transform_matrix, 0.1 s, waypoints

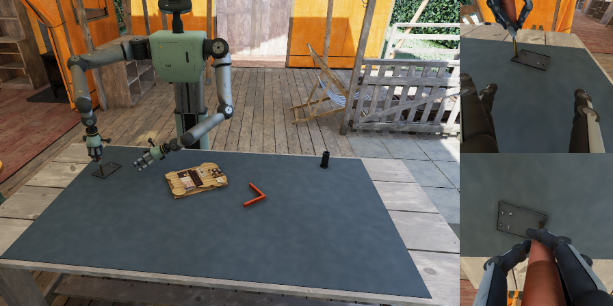R 489 -403 130, -5 -4 -100, 100 3 -5, 26, tips 0 -15 144, 23 -7 144, 0 29 148, -23 -2 145. L 413 -194 86, 0 -91 -42, -100 0 0, 126, tips 0 76 145, 23 -102 130, 0 -74 147, -23 -102 129. Base. Camera 1807 441 987, -85 -7 -52, -8 100 0
right matrix: -0.034 0.998 -0.048 0.489 0.999 0.032 -0.041 -0.403 -0.039 -0.050 -0.998 0.130; gripper: 0.026; thumb: 0.000 -0.015 0.144; index: 0.023 -0.007 0.144; middle: 0.000 0.029 0.148; ring: -0.023 -0.002 0.145
left matrix: -0.004 -1.000 -0.001 0.413 -0.422 0.003 -0.907 -0.194 0.907 -0.003 -0.422 0.086; gripper: 0.126; thumb: 0.000 0.076 0.145; index: 0.023 -0.102 0.130; middle: 0.000 -0.074 0.147; ring: -0.023 -0.102 0.129
base: 0.000 0.000 0.000

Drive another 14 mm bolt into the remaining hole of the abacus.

right matrix: -0.032 0.999 -0.037 0.489 0.999 0.030 -0.042 -0.404 -0.041 -0.038 -0.998 0.129; gripper: 0.012; thumb: 0.000 0.010 0.131; index: 0.023 -0.010 0.143; middle: 0.000 -0.003 0.135; ring: -0.023 -0.004 0.145
left matrix: -0.004 -1.000 -0.001 0.413 -0.422 0.003 -0.907 -0.193 0.907 -0.004 -0.422 0.087; index: 0.023 -0.103 0.128
